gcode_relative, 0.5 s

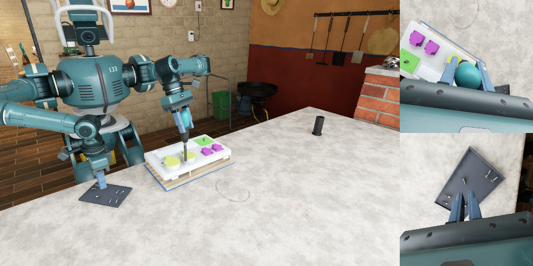R 465 -127 49, 1 0 -100, -100 -1 -1, 9. L 546 161 209, 33 11 -94, 35 -94 1, 34. Base. Camera 1163 -209 530, -74 51 -43, 57 82 -1

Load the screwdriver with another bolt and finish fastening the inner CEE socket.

T1 G91 G1 X0.0 Y0.0 Z0.0 A0.0 B0.0 C0.0 S9.7
T2 G91 G1 X0.2 Y0.8 Z-2.2 A0.5 B0.2 C0.0 S0.3
